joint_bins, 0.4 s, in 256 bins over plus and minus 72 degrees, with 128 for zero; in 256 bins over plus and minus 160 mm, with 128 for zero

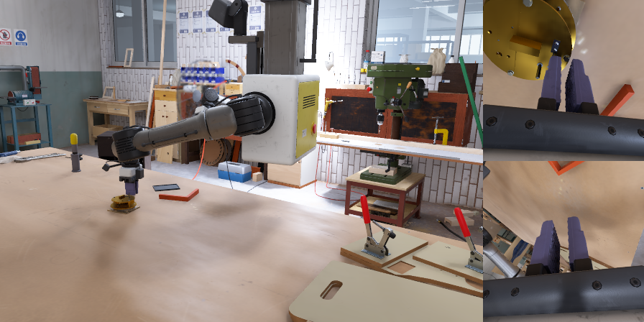R joints 52 60 -39 100 108 -93 54, 489 -324 265, -7 60 -80, -34 -77 -54, 14. L joints 74 16 -93 70 78 -78 -115, 596 59 65, 0 0 -100, 15 -99 0, 10. Torso joints 317. Base. Camera -440 1363 557, 39 -90 -22, -92 -40 1

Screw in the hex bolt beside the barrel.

128 128 128 128 128 128 128 37 125 124 134 123 124 125 206 27 128 128 128 128
